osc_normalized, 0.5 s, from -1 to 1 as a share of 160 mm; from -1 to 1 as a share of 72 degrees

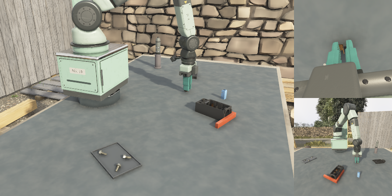R 362 232 26, 1 3 -100, -16 -99 -3, 14. Camera 638 -919 476, -36 84 -40, 92 39 -1

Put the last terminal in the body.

[0.003, -0.004, -0.004, 0.000, 0.000, -0.004, 1.00]
